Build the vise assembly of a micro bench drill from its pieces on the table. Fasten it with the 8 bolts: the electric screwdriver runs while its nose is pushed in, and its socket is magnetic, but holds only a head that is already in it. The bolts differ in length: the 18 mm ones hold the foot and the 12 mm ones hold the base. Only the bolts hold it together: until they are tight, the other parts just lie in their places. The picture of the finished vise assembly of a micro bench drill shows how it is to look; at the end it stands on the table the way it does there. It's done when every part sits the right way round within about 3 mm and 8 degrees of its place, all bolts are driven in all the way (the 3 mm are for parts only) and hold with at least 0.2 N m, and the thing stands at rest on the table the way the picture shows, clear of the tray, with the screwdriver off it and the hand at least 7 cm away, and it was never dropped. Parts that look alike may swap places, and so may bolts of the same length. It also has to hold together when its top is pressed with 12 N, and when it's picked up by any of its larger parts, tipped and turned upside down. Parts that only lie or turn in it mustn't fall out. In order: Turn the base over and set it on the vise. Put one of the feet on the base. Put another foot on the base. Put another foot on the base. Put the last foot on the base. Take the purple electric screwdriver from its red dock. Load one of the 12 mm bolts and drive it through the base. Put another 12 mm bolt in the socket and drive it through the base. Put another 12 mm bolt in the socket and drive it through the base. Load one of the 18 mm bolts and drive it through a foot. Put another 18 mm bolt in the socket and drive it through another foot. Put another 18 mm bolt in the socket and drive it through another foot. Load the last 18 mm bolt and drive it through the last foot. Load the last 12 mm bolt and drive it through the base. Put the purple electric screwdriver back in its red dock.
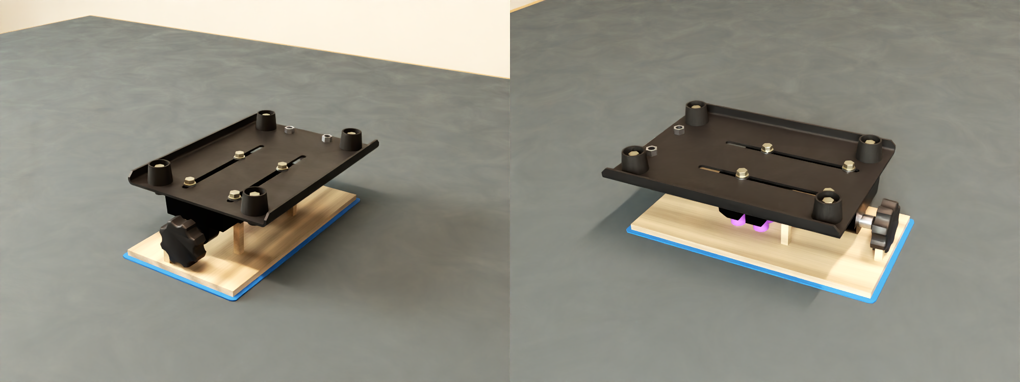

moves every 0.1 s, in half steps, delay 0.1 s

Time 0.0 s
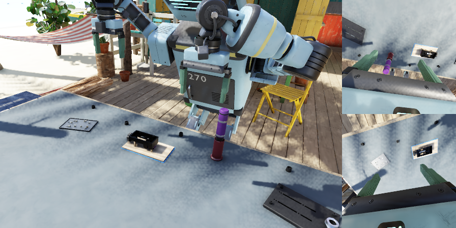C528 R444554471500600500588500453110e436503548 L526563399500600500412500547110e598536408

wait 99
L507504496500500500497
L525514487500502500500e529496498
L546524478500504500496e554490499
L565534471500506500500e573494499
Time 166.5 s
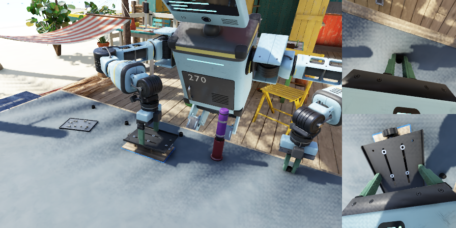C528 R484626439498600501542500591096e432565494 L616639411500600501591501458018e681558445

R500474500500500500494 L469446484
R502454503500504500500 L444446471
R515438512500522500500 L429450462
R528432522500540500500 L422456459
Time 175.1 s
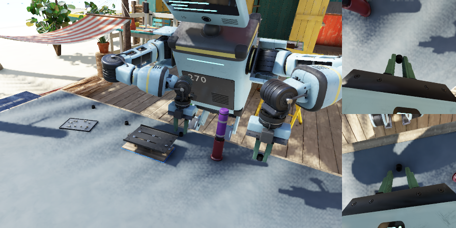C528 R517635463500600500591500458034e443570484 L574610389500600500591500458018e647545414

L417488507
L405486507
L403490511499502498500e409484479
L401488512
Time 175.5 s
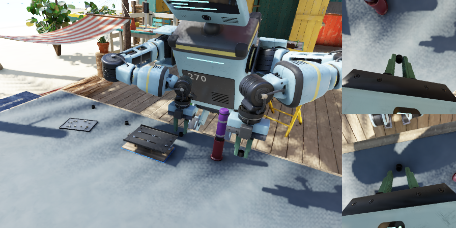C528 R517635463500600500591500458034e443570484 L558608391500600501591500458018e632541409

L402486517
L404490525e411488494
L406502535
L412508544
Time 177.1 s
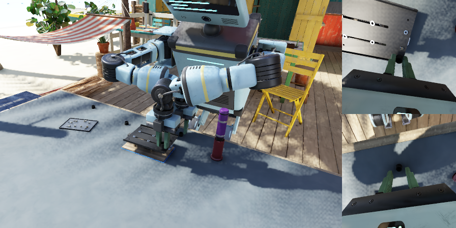C528 R517635463500600500591500458034e443570484 L498623420501600500590499457018e572547413

hold
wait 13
L500502500
L499506498
L501510497
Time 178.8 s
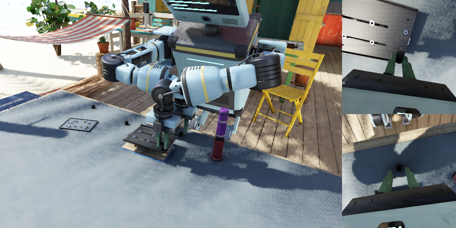C528 R517635463500600500591500458034e443570484 L499624420501600500590499457018e572547413

L502510499
L500510500
L500508500
L500506500
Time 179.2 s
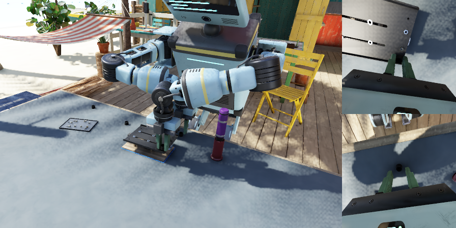C528 R517635463500600500591500458034e443570484 L499626419501600500590499457018e572549413

L500506500
hold
hold
hold
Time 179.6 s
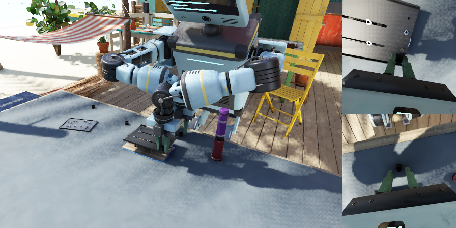C528 R517635463500600500591500458034e443570484 L499627419501600500590499457018e572550413

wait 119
R500500500500500500503
R501504502
R502508503500500500495
R503508505
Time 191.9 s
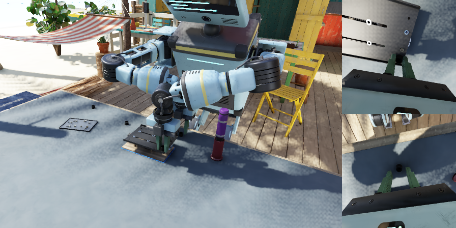C528 R517635464500600500591500458036e443570484 L499627419501600500590499457018e572549413

R506508506
R505510504
R501512502
R500512500
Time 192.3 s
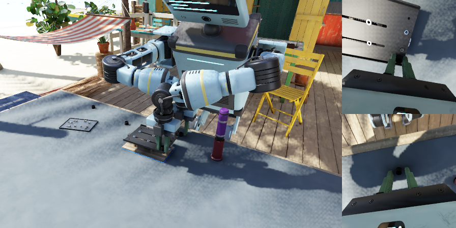C528 R518637465500600500591500458032e444571484 L499627419501600500590499457018e572549413

R500510500
R500508500
R500506500
R500504500
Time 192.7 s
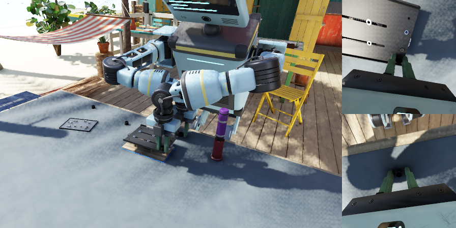C528 R518639465500600500591500458032e444573484 L499627419501600500590499457018e572549413

R499504498
R499504498
R500504500
R500504500
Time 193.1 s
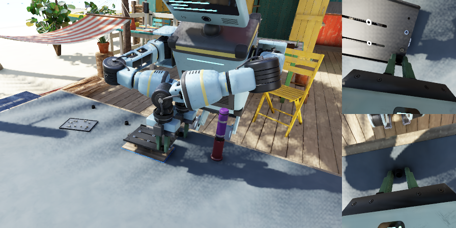C528 R518640464500600500591500458032e444573484 L499627419501600500590499457018e572549413

R500500500
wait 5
R500500500500500500496
hold
R500500500500500500496
R500500500500500500496
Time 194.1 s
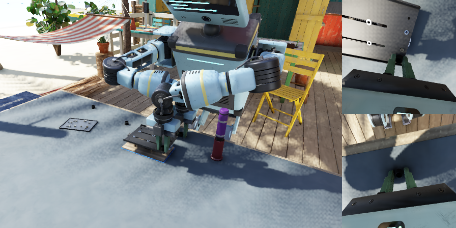C528 R518640464500600500591500458028e444574484 L499627419501600500590499457018e572549413

hold
R500500500500500500496
hold
R500500500500500500496
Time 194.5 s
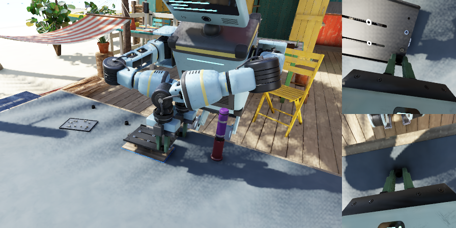C528 R518640464500600500591500458020e444574484 L499627419501600500590499457018e572549413

hold
hold
R500500500500500500496
R500500500500500500496
R500500500500500500505
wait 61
R500500500500500500490 L500500500500500500514
L500500500500500500509
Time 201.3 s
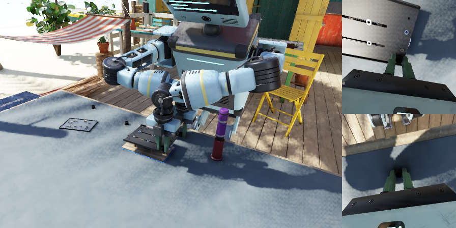C528 R518640464500600500591500458018e444574484 L499627419501600500590499457018e572549413

hold
hold
L500496500
L500476500
L503450501500498500500
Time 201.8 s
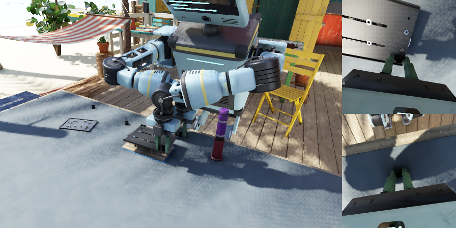C528 R518640464500600500591500458018e444574484 L499627419501600500590499457027e572549413

L515428502500488500500
L529414505500476500500e534442498
L541412505500464500500
R500496500 L551414506500456500500
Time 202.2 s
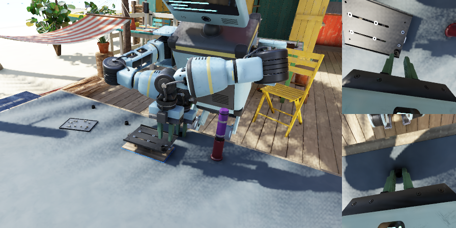C528 R518640464500600500591500458018e444574484 L502612420500600500594500465027e577541412

R500478500 L561418507500450500500e563442498
R501454497 L569424508502444499500
R495434484 L575432510502438499500
R488424470 L580440511502434499500e579450509
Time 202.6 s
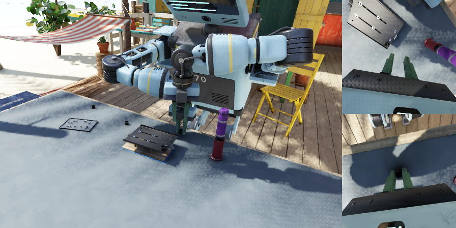C528 R518635464500600499591500458018e444570484 L515594421500600500600500502027e591528412

R482424452 L586444512500430500500e584464509
R476434439 L587450514500428500520e585492501
R473458427 L586468512502428499500e582514496
R470482422 L584482509502430499534e579520498
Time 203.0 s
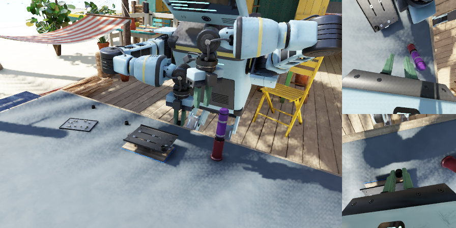C528 R514619455500600500591500458018e442561484 L533581424499600499585501552028e609521413

R474508436 L574494508502438499500e569528497
R482522457 L559500508502450499507
R492532479 L536514505501468497500
R496530493 L517522504501486497500
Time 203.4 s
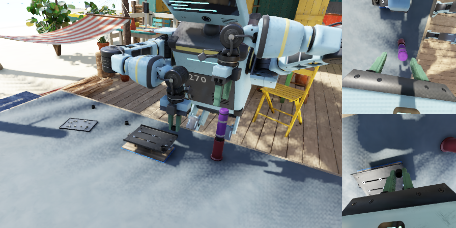C528 R509619441500600500591500458018e444561483 L549579426499600500553501585064e625526413

R499518498 L504518502500496500500
R500506500
L500500500500500500500
hold
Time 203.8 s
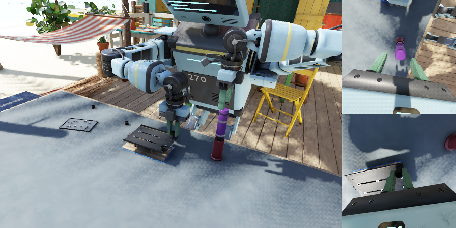C528 R508623440500600500591500458018e444563482 L551582427499600500547501588064e627527412

hold
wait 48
R500504500
R498508501
R498510501
